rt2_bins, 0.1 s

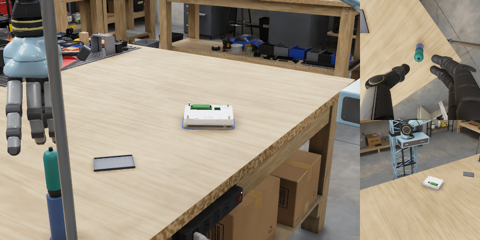R 547 766 265, 1 -1 -100, -74 67 -1, 51, tips 0 -38 175, 30 36 178, 0 36 178, -30 124 157. Camera -187 1253 602, 59 -72 -36, -78 -63 -1

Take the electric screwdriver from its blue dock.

0 129 128 121 128 128 128 168 128 128 128 128 128 128 128 128 128 128 128 128
